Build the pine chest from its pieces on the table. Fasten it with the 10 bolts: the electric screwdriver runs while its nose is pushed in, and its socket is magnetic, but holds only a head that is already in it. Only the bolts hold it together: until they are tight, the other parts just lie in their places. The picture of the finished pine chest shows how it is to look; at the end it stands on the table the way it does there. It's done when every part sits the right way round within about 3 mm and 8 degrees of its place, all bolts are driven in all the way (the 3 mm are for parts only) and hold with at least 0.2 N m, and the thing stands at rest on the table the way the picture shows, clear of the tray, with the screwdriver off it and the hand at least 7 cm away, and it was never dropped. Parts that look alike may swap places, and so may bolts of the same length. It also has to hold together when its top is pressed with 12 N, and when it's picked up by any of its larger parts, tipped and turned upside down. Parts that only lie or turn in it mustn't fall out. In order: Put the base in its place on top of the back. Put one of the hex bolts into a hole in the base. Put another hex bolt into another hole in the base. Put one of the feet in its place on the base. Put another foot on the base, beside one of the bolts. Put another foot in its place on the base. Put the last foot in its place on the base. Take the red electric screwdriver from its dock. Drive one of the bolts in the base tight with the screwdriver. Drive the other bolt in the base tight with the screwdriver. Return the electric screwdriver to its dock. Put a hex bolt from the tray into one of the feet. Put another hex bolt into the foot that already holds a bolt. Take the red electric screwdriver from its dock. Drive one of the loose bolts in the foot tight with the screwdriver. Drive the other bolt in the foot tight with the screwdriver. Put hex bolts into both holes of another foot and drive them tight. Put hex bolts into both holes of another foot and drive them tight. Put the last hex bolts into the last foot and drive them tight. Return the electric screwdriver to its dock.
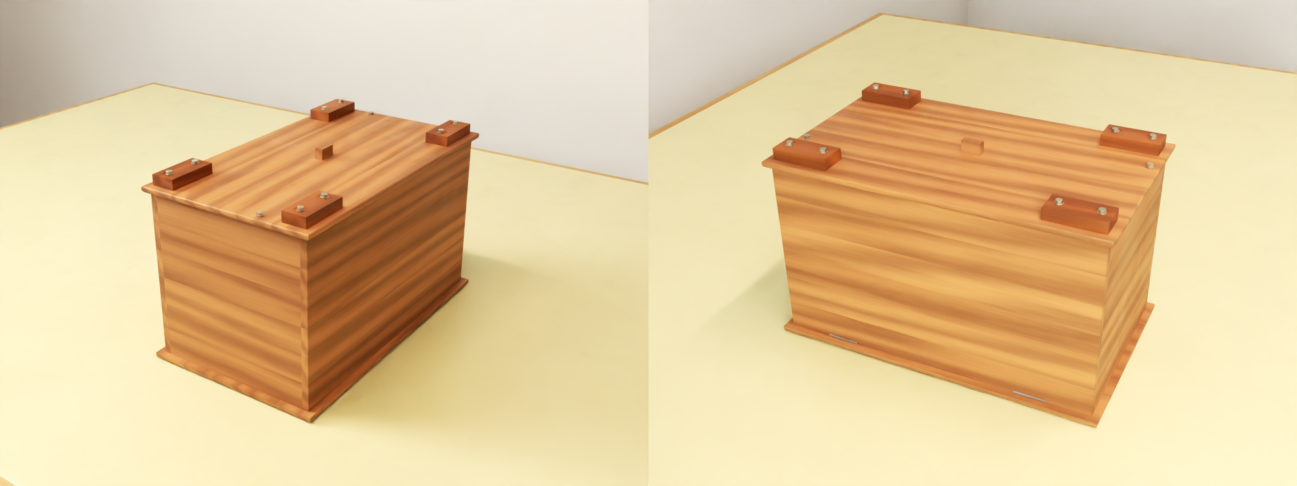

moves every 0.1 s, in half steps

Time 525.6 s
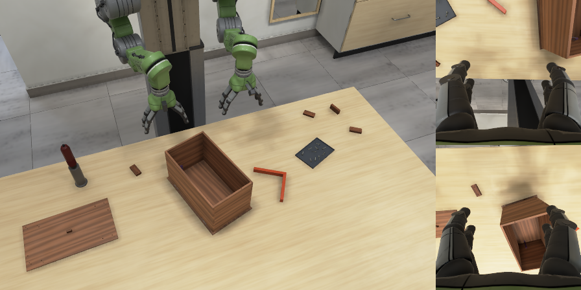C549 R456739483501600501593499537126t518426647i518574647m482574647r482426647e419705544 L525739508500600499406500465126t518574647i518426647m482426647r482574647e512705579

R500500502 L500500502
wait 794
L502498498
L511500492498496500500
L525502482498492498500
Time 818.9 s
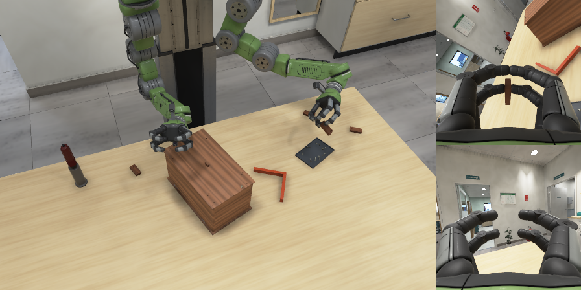C549 R469711433501458409400504497031t518477631i518523631m482523631r482477631e431759553 L595742487458520412449575542000t518507630i518496630m482489630r482510630e551733574

R594480542490460514500 L433466424497506546500
R592486543491460515500 L426468429497508546500
R589494549495460517500 L422470434498508548500
R587504553497462520500 L419470438500510551500
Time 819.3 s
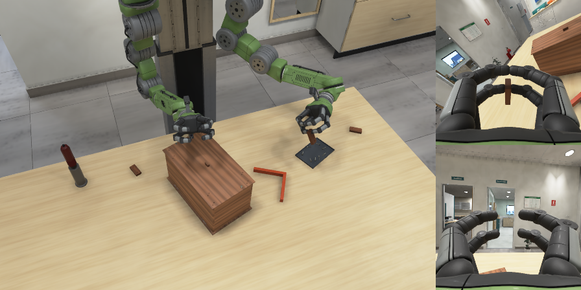C549 R487709441526455415404494473031t518477631i518523631m482523631r482477631e429759556 L582735474450506414431558544000t518507630i518496630m482489630r482510630e549733570

R586512557499462520500 L416470442501514553500
R586520557502462523500 L414472443505516558500
R582528558506464527500 L411474451507518558500
R577536559507468530500 L409474463507520556500e478496486
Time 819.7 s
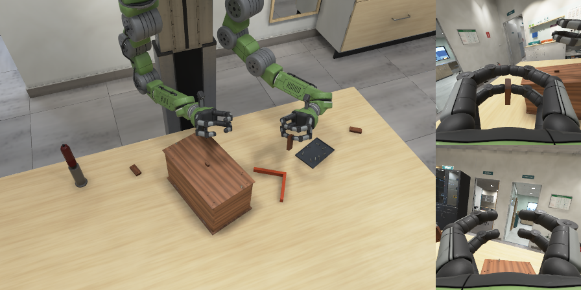C549 R508714454557465425418479448031t518477631i518523631m482523631r482477631e426755559 L562728461441484421420521555000t518507630i518496630m482489630r482510630e545733566

R570544558509470532500 L411474475507518546500
R563550551513474534500 L415476484505514533500
R550554539513480533500 L434486493502508523500
R534538526508488524500 L462488500
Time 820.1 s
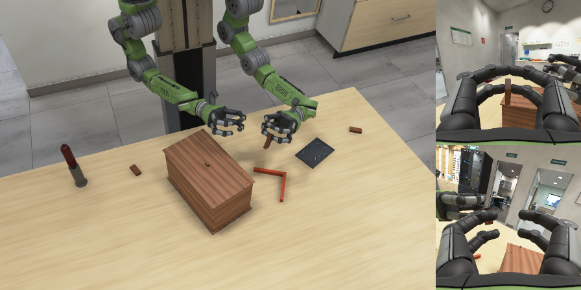C549 R521725463573485434433467433031t518477631i518523631m482523631r482477631e423740561 L547724458439474425422501563000t518507630i518496630m482489630r482510630e540733566

R524532516507492517500 L479494503
R521528509507494517500e503472494 L485496504500502500500
R520532503507498519500e506484491 L491496503
R521536495507500521500e513486484 L498498502500500500500
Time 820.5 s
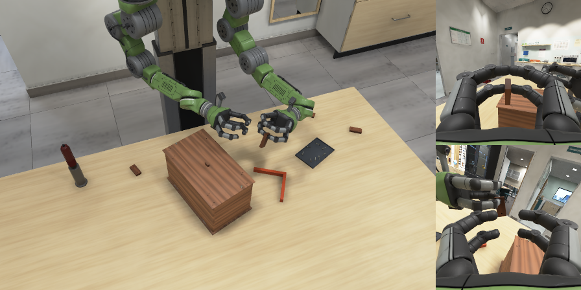C549 R525731465576496435439463430031t518477631i518523631m482523631r482477631e423734560 L545723458439474425423501563000t518507630i518496630m482489630r482510630e538733567

R525538486507502521500e520482477 Le500502500
R528536478507502519500
R524528480506502513500e524494476 L500498502
R517512484503502507500
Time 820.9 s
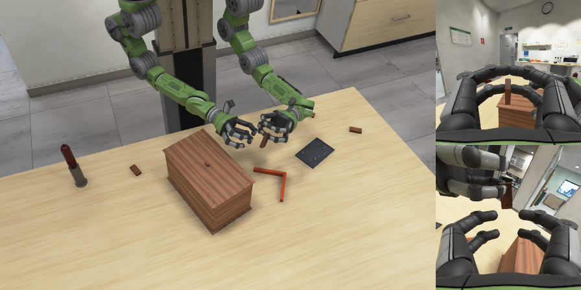C549 R531738461575508435443459429031t518477631i518523631m482523631r482477631e428731555 L545723458439474425422501563000t518507630i518496630m482489630r482510630e538733567

R507504493
hold
hold
hold
hold
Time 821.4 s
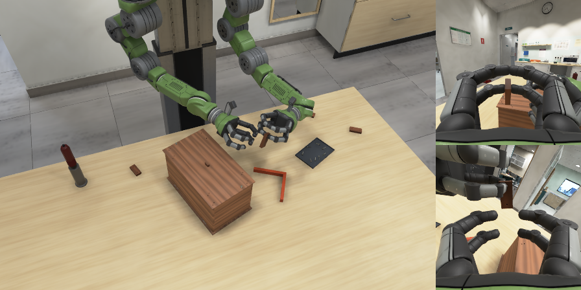C549 R532739460575510434443458429031t518477631i518523631m482523631r482477631e429731554 L545723458439474425422501563000t518507630i518496630m482489630r482510630e538733567

hold
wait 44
R502498500
R507498497498500502500
R513498492498502502500
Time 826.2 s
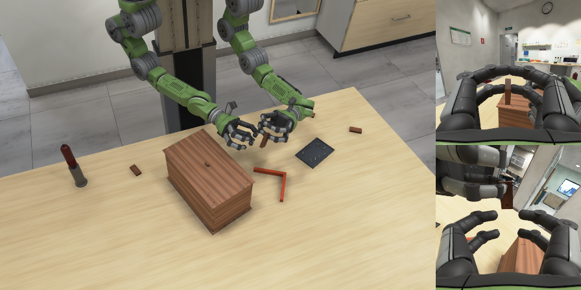C549 R533739459575510434443458429031t518477631i518523631m482523631r482477631e430731553 L545723458439474425422501563000t518507630i518496630m482489630r482510630e538733567

R520498487498502502500
R527498484498500502500
R527498484498500502500
R525498486498502502500
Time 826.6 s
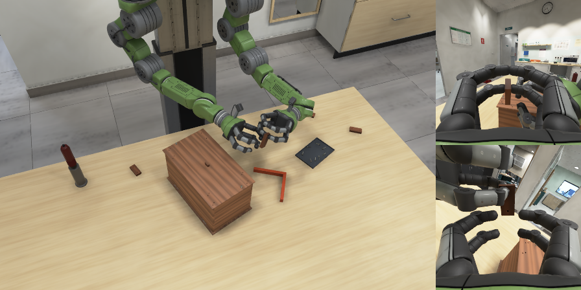C549 R538739456574509434443456430031t518477631i518523631m482523631r482477631e434731549 L545723458439474425422501563000t518507630i518496630m482489630r482510630e538733567

R520498487
R514498490
R509498493
hold
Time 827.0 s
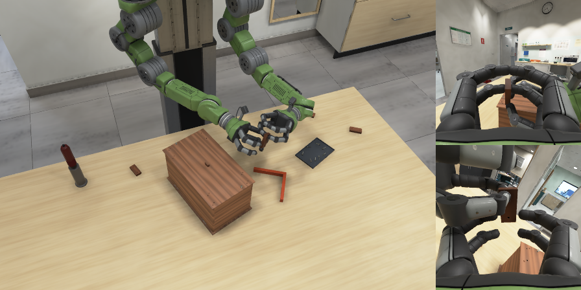C549 R542739453574509433443455431031t518477631i518523631m482523631r482477631e438732546 L545723458439474425422501563000t518507630i518496630m482489630r482510630e538733567

R500498500
hold
hold
hold
Re500518500
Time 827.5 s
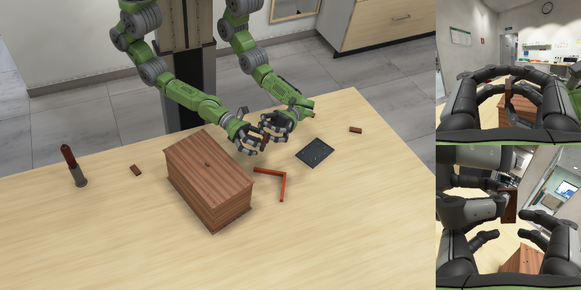C549 R542739453574509433443455431031t518477631i518523631m482523631r482477631e438732546 L545723458439474425422501563000t518507630i518496630m482489630r482510630e538733567

Le500500500
Re500508500
hold
hold
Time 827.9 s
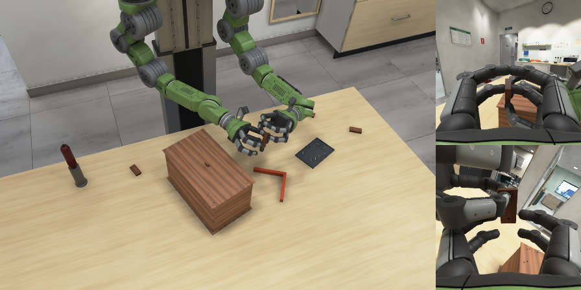C549 R542739453574509433443455431031t518477631i518523631m482523631r482477631e438734546 L545723458439474425422501563000t518507630i518496630m482489630r482510630e538734568

hold
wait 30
Rt500506500i500494500m500494500r500506500
Ri500490500r500510500
Ri500495500m500494500r500505500
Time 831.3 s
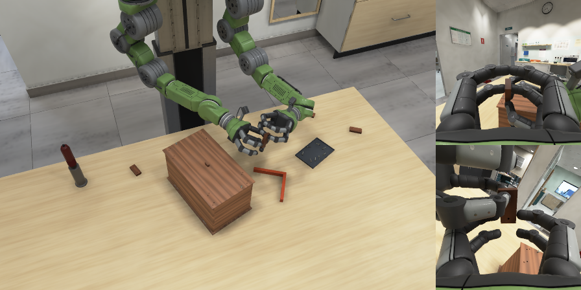C549 R542739453574509433443455431022t518481631i518519631m482519631r482481631e438734546 L545723458439474425422501563000t518507630i518496630m482489630r482510630e538734567

Rt500498500i500500499m500494500r500505500
Rt500499499i500497498m500498499r500501499
Rt500501498i500493497m500497497r500504497
Rt500504497i500490496m500495496r500506496
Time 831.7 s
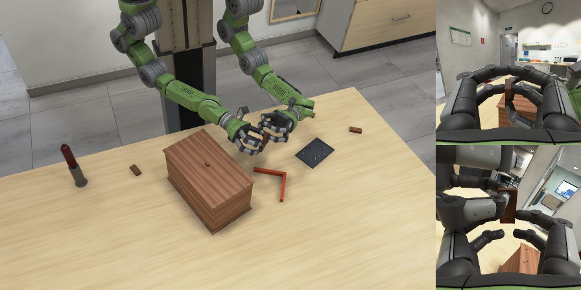C549 R542739453574509433443455431022t518480630i518518630m482515630r482485630e438734546 L545723458439474425422501563000t518507630i518496630m482489630r482510630e538734568

Rt500505498m500494497r500506497
Rt500506498i500491496m500494498r500506498
Ri500491496
Rt500506498
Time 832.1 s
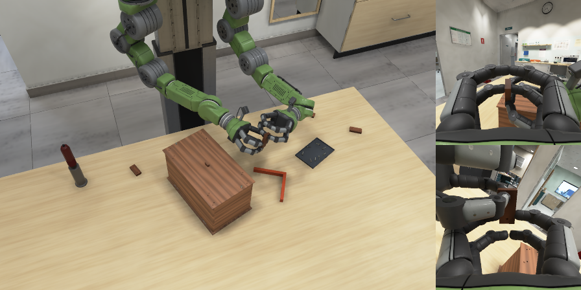C549 R542739453574509433443455431019t518481630i518516630m482508627r482493626e438734546 L545723458439474425422501563000t518507630i518496630m482489630r482510630e538734568

Ri500490496r500501500
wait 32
Lt500498498i500505496m500506497r500494497
Lt500504500i500497499m500500499r500500499
Lt500511502i500488500m500493500r500507500
Lt500512502i500485502m500491501r500509501
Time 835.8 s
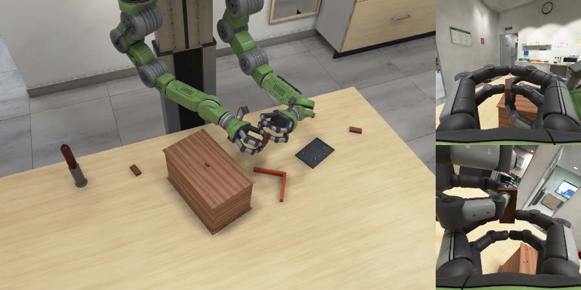C549 R542739453574509433443455431019t518481631i518516631m482508627r482493626e438734546 L545723458439474425422501563000t518510630i518494629m482488630r482511630e538734568

Lt500508501i500488501m500492501r500509501
Lm500496501r500505501
Lt500501499m500499500r500502500
Li500499500
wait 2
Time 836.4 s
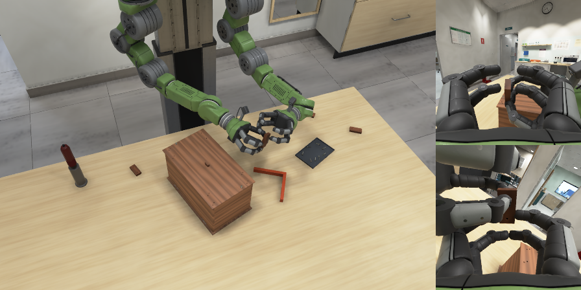C549 R542739453574509433443455431019t518481631i518516630m482508627r482493626e438734546 L545723458439474425422501563024t518520630i518480630m482480631r482520630e538734567

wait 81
R498498500 L499500504
R493496495 L503500509
R486494488497500504500 L508504515
R479490478496500510500e503502496 L515506523
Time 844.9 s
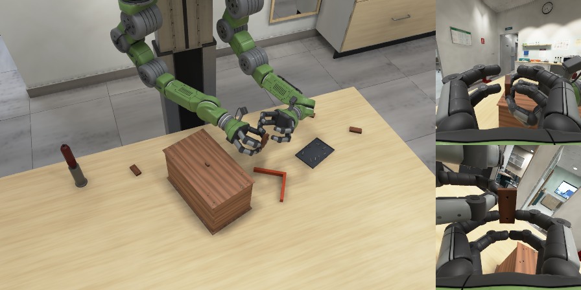C549 R541738451574510433443454431019t518481631i518516630m482508627r482493626e438733546 L546724460439474425422501563024t518520630i518480630m482480631r482520630e538734568

R476488472492500521500 L521510532
R473488467488498537500 L528508541
R473488467484496550500e515498480 L535508546500498498500
R475494469482494562500 L547508548505496497500e504492515
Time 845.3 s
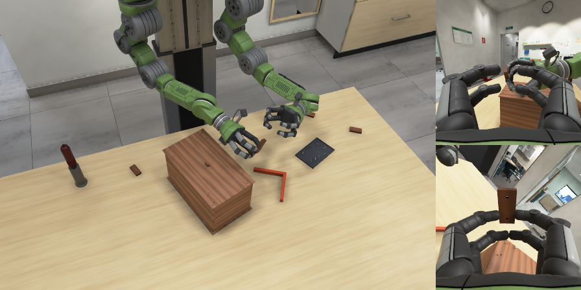C549 R535737444570524433462433436019t518481631i518516630m482508627r482493626e439733543 L553727469440475424421501562024t518520630i518480630m482480631r482520630e538736571

R475496468480492570500e528496466 L559506546509494495500
R473498465482486572500 L572500542511490492500e515482507
R470508461486482573500e536490451 L583506540516488488500
R471498457487476569500e540484442 L590494535516488486500e531476499
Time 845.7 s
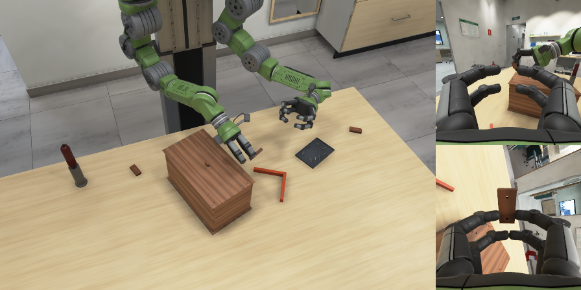C549 R530737437560546435501418443019t518481631i518516630m482508627r482493626e445729535 L567727476444484419418501557024t518520630i518480630m482480631r482520630e541734573

R467514456491472569500 L590506533518486489500
R467500454491466567500 L592498531516486488500
R465506454493462566500 L596504534518488491500
R467506454496458562500 L598502532518488491500
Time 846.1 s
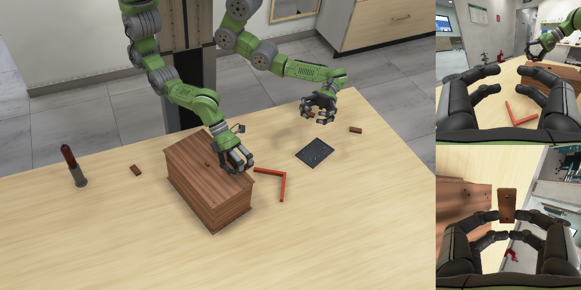C549 R523740427545571446559430458019t518481631i518516630m482508627r482493626e453724522 L590729483452500412412501548024t518520630i518480630m482480631r482520630e549730573

R467510452499454559500 L599502528520486489500
R463510453501450557500 L597502526522484489500
R463512455503448553500 L589502525522484489500
R464512458506446550500 L576502520520484491500
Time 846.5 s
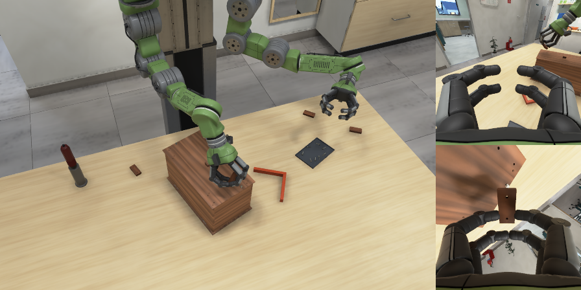C549 R516744417531587461591461486019t518481631i518516630m482508627r482493626e458714508 L610730488461516409408501539024t518520630i518480630m482480631r482520630e560726572

R468514458509442546500 L558500516517486493500
R472512463509438542500 L537498510513490494500
R473512467510438538500 L519498507509492495500
R476512472513436534500
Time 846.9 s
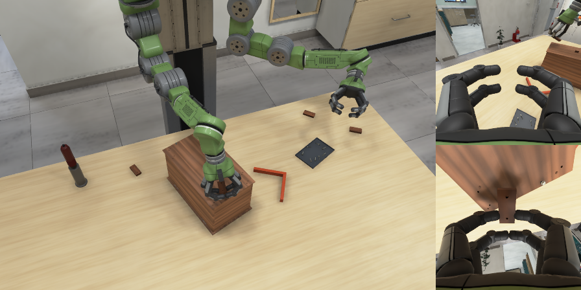C549 R510747410517596479595489528019t518481631i518516630m482508627r482493626e463703493 L618731490468525409406501533024t518520630i518480630m482480631r482520630e565723572

R480512476513438531500e525458433
R483510479512444524500 Le502492498
R488512486511456518500e520472455 L498498502
R493506491506472511500 Le502488498
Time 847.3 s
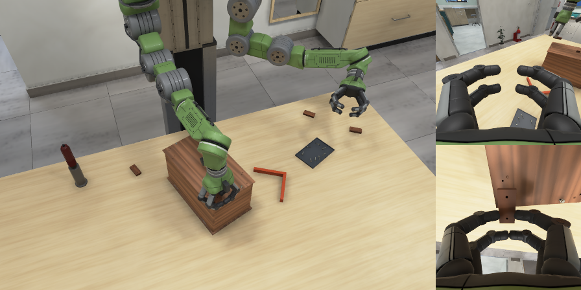C549 R507750406506600493580499561019t518481631i518516630m482508627r482493626e468694481 L618731490469525409405501533024t518520630i518480630m482480631r482520630e564723572

R494510499503484505500e507502485
R496494499
hold
hold
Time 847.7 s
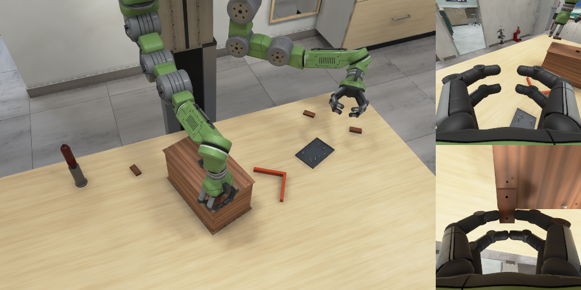C549 R506751406506600494577500564019t518481631i518516630m482508627r482493626e468694480 L618730490469525408405501533024t518520630i518480630m482480631r482520630e564723572

R498500502500500500500
hold
hold
hold
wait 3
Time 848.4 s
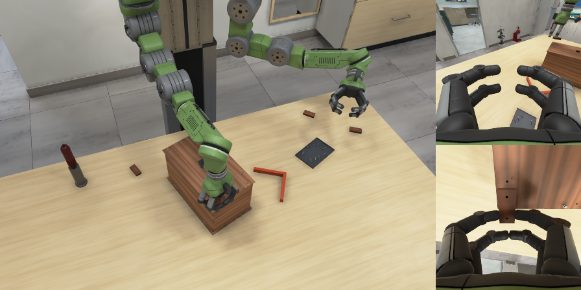C549 R506751406506600494577500564019t518481631i518516630m482508627r482493626e468694480 L618730490469525409406501533024t518520630i518480630m482480631r482520630e564723572

hold
hold
hold
hold
hold
hold
hold
hold
hold
hold
hold
Rt500506497
hold
hold
hold
hold
hold
hold
Ri500491496
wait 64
R495500505
R495504507
R492510509500500502500
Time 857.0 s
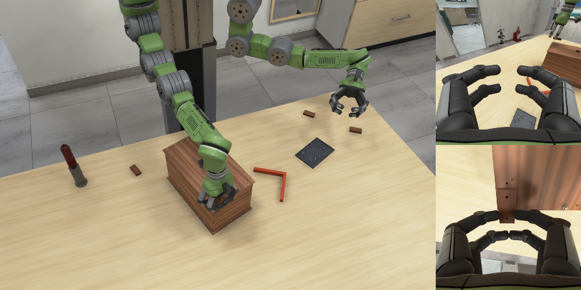C549 R506751406506600494577500564019t518481631i518516630m482508627r482493626e468695480 L618730490469525409406501533024t518520630i518480630m482480631r482520630e564723572

R490516511502500502500
R488520512502500502500
R488522512
R492516509500500502500
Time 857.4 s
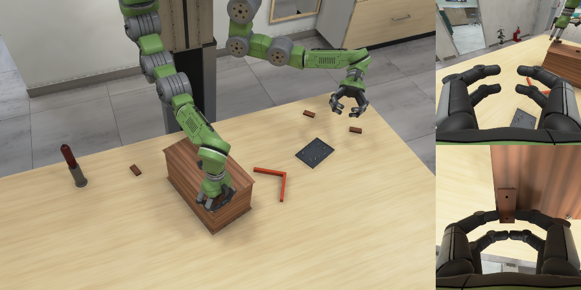C549 R504756408504600494577501564019t518481631i518516630m482508627r482493626e467698481 L618730490469525409406501533024t518520630i518480630m482480631r482520630e564723572

R495510505
hold
hold
hold
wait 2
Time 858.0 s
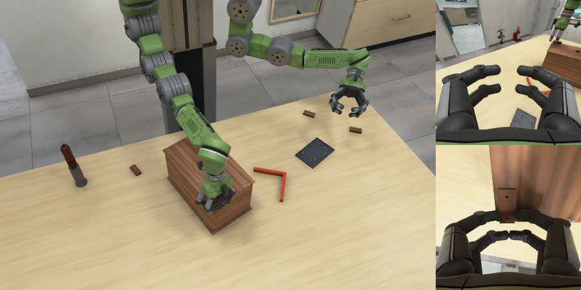C549 R504757409503600494577501564019t518481631i518516630m482508627r482493626e467699482 L618730490469525409406501533024t518520630i518480630m482480631r482520630e564723572

Re500486498
Le502500498
hold
hold
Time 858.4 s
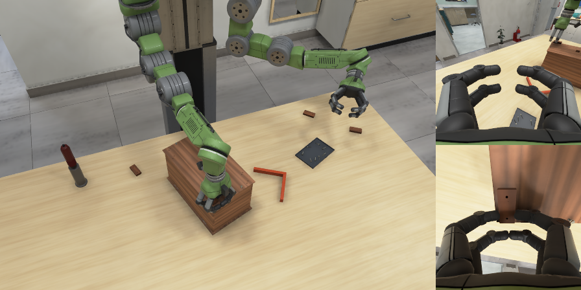C549 R504757409503600494577501564019t518481631i518516630m482508627r482493626e467699482 L618731490469525409406501533024t518520630i518480630m482480631r482520630e564724572

hold
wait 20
R496500501
hold
R496502501
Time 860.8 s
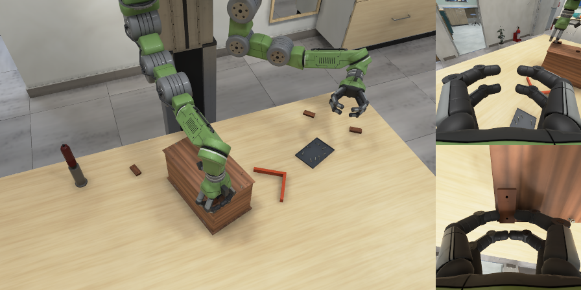C549 R504757409503600494577501564019t518481631i518516630m482508627r482493626e467699482 L618730490469525409406501533024t518520630i518480630m482480631r482520630e564723572

hold
R497504504
hold
R498502502
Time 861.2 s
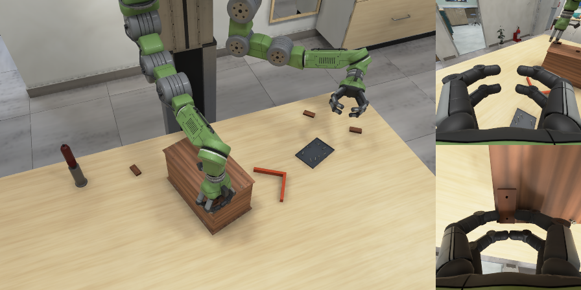C549 R504758409503600494577501564019t518481631i518516630m482508627r482493626e467699482 L618730490469525409406501533024t518520630i518480630m482480631r482520630e564723572

hold
hold
hold
hold
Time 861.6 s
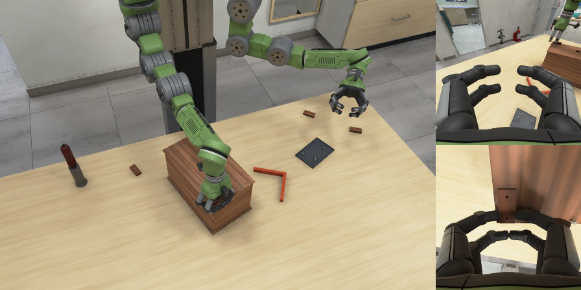C549 R504758408503600494577501564019t518481631i518516630m482508627r482493626e467699482 L618730490469525408406501533024t518520630i518480630m482480631r482520630e564723572

hold
Re500484498
Le502500498
R495500503e500490498
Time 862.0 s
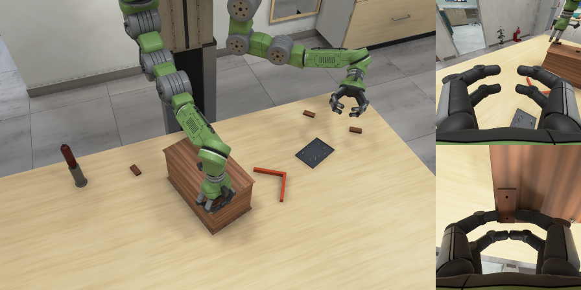C549 R504758408503600494577501564019t518481631i518516630m482508627r482493626e467697482 L618730490469525408406501533024t518520630i518480630m482480631r482520630e564722572

hold
Rt500508497i500488495m500497500r500503500
hold
hold
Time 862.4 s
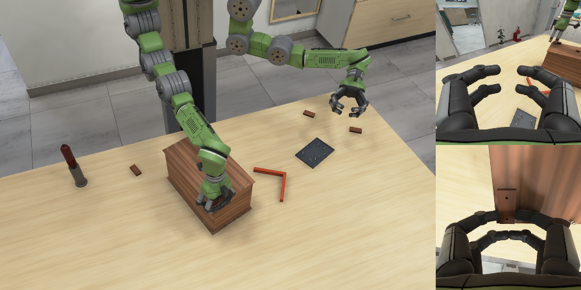C549 R504758409503600494577501564017t518482631i518515631m482507627r482494627e467697482 L618731490469525408406501533024t518520630i518480630m482480631r482520630e564723572

Rt500507497i500490496m500499500r500501500
Rt500505498i500491497m500501501r500499501
Rt500504498i500493497m500502501r500498501
Ri500494498m500503502r500497502
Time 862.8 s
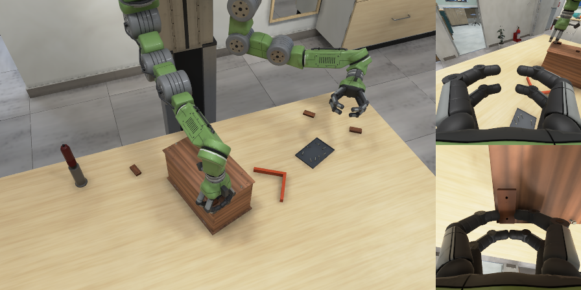C549 R504758409503600494577501564017t518482631i518515631m482508628r482493628e467697482 L618730490469525408406501533024t518520630i518480630m482480631r482520630e564723572

Rm500503501
Rt500503498i500495498r500498501
Rt500503499m500502501r500498501
hold
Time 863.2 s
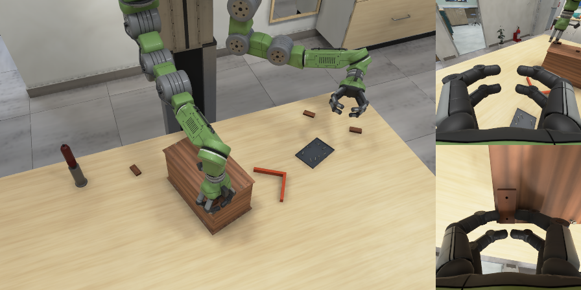C549 R504758409503600494577501564017t518482631i518515631m482510629r482491629e467697482 L618730490469525409406501533024t518520630i518480630m482480631r482520630e564723572

Ri500494498m500499500r500501500
Rt500504498i500493497r500502499
hold
Rm500499499
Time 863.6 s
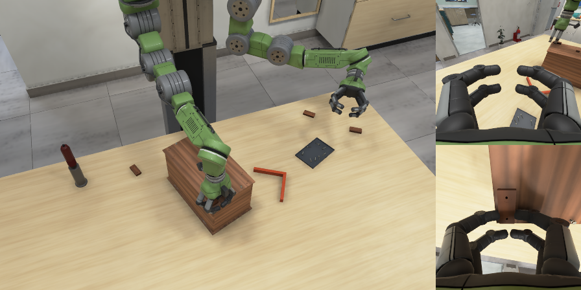C549 R504758409503600494577501564017t518482631i518515631m482510630r482492629e467697482 L618730490469525408406501533024t518520630i518480630m482480631r482520630e564723572

hold
hold
hold
hold
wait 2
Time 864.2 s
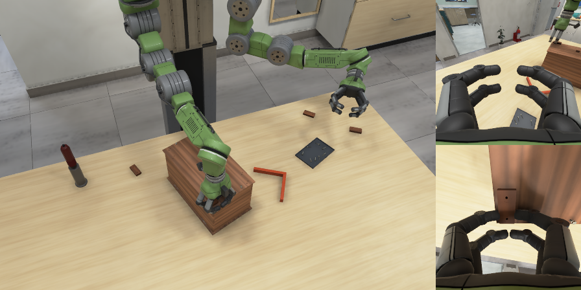C549 R504758409503600494577501564017t518482631i518515631m482509629r482492629e467697482 L618730490469525408406501533024t518520630i518480630m482480631r482520630e564723572

hold
hold
R498500502
hold
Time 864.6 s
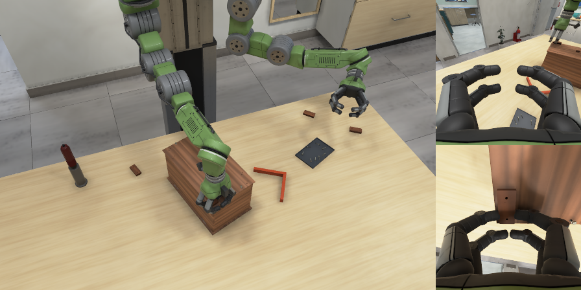C549 R504758409503600494577501564017t518482631i518515631m482509629r482492629e467697482 L618730490469525408406501533024t518520630i518480630m482480631r482520630e564723572

hold
hold
hold
hold
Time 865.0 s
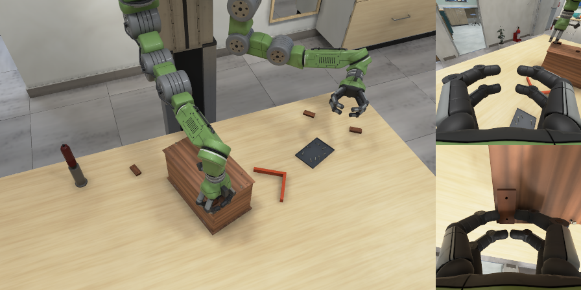C549 R504758409503600494577501564017t518482631i518515631m482509629r482492629e467697482 L618730490469525409406501533024t518520630i518480630m482480631r482520630e564723572

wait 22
Rt500503499i500496498
Rt500501500i500499500
Rt500499500i500501500m500501500r500499500
Rt500498500i500502500m500502500r500498500
Rt500497500i500503500m500503500r500497500
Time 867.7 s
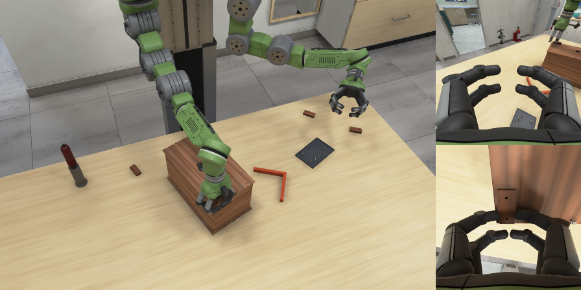C549 R504758409503600494577501564018t518481631i518515631m482510629r482491629e467697482 L618730490469525408406501533024t518520630i518480630m482480631r482520630e564723572

Rt500496500i500504500m500503500r500497500
Rt500492501i500508500m500509500r500490500
Rt500491501i500511500m500512501r500487501
Rt500492501i500510500
